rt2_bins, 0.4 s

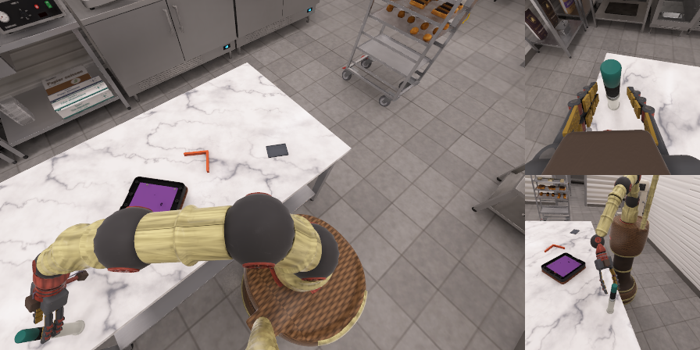R 392 731 181, -19 68 -71, 96 27 0, 60. Base. Camera 28 158 1025, 38 -31 -87, -62 -78 1

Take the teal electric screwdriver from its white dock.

0 124 144 111 127 128 128 216 128 128 128
